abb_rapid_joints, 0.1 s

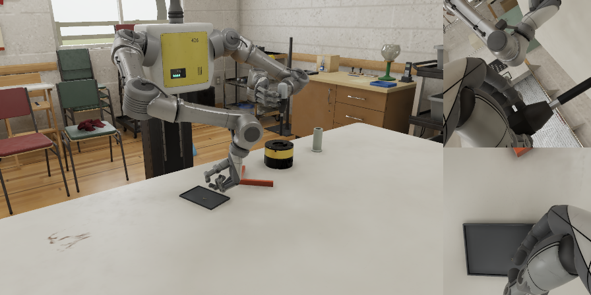R joints 66 31 -79 85 79 -100 -1, 561 -179 60, -40 -78 -48, 8 49 -87, 0, tips 18 40 122, 19 63 124, 7 47 80, -11 43 71. L joints 26 58 -61 141 -31 -54 -7, 538 154 288, 98 18 -12, -18 98 4, 27, tips 15 -26 134, 26 -70 135, 7 -70 135, -11 -69 132. Torso joints 734. Base. Camera 1480 -739 583, -78 52 -35, 56 83 -2
T_ROB_R: MoveAbsJ [65.7,30.7,-79.4,85.0,79.4,-100.1,-0.6], vmax, fine, tool0;
T_ROB_R: g_MoveTo 0.0;
T_ROB_R: Set_thumb [17.9,39.7,122.4];
T_ROB_R: Set_index [18.7,62.6,124.3];
T_ROB_R: Set_middle [6.9,46.7,79.9];
T_ROB_R: Set_ring [-11.0,43.1,71.4];
T_ROB_L: MoveAbsJ [25.6,58.2,-60.8,141.4,-31.1,-54.1,-6.7], vmax, fine, tool0;
T_ROB_L: g_MoveTo 27.4;
T_ROB_L: Set_thumb [14.6,-26.4,133.6];
T_ROB_L: Set_index [25.7,-70.1,134.9];
T_ROB_L: Set_middle [6.5,-69.9,135.2];
T_ROB_L: Set_ring [-10.9,-69.0,131.5];
Set_torso [734.1];
Set_base [0.0,0.0,0.0];

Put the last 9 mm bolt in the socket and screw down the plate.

T_ROB_R: MoveAbsJ [65.8,28.6,-78.4,79.5,85.1,-101.6,-18.6], vmax, fine, tool0;
T_ROB_R: Set_thumb [17.7,39.8,122.4];
T_ROB_R: Set_index [18.5,61.9,124.1];
T_ROB_R: Set_middle [6.6,46.9,79.4];
T_ROB_R: Set_ring [-11.0,43.2,70.7];
T_ROB_L: MoveAbsJ [25.7,58.2,-60.8,141.5,-31.0,-54.1,-6.7], vmax, fine, tool0;
T_ROB_L: g_MoveTo 12.4;
T_ROB_L: Set_thumb [10.6,-57.4,123.6];
T_ROB_L: Set_index [23.8,-56.1,130.2];
T_ROB_L: Set_middle [6.0,-62.7,132.9];
T_ROB_L: Set_ring [-10.8,-63.5,130.1];
Set_base [0.0,0.2,0.0];
